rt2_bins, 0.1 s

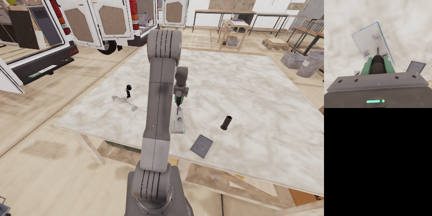R 574 -221 163, 1 -1 -100, -48 -88 0, 32. Base. Camera -85 -12 736, 72 -10 -68, -13 -99 0

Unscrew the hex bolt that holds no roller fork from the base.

0 128 128 129 128 128 128 255 128 128 128
